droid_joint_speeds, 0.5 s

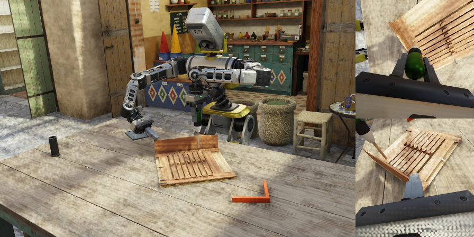R joints 81 24 -103 57 -24 52 -89, 566 -12 101, 1 85 -52, 100 -1 0, 0. L joints 94 39 -86 101 94 -95 -28, 447 151 185, 1 0 -100, 100 0 1, 35. Torso joints 355. Base. Camera 1705 1019 677, -75 -59 -30, -60 80 -6

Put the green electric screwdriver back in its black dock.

[0.00, 0.00, 0.00, 0.00, 0.00, 0.00, 0.00, 1.00, 0.01, 0.00, 0.01, 0.01, 0.01, -0.01, 0.01, 0.77, 0.001, 0.000, 0.000, 0.000]
